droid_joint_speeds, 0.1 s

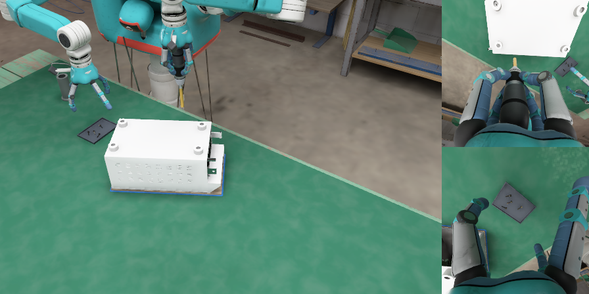R joints 88 20 -78 90 -93 85 98, 406 19 127, 0 0 -100, -98 19 0, 110, tips 0 -62 124, 96 0 108, 0 62 124, -97 0 108. L joints 81 87 -54 120 -69 100 38, 367 338 307, -1 0 -100, 96 -28 -1, 22, tips 0 17 123, 19 0 123, 0 -18 122, -17 0 122. Torso joints 413. Base. Camera 1129 886 848, -66 -36 -66, -48 87 0

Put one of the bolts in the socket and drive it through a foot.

[-0.02, -0.02, -0.06, -0.02, -0.02, -0.05, -1.15, 0.23, 0.000, 0.020, 0.000, 0.000, 0.000, 0.000, 0.000, -0.046, -0.001, 0.000, 0.000, 0.000, 0.00, 0.00, 0.00, 0.00, 0.00, 0.00, 0.00, 0.94, 0.000, 0.000, 0.000, 0.000, 0.000, 0.000, 0.000, 0.000, 0.000, 0.000, 0.000, 0.000, 0.000, 0.000, 0.000, 0.00]
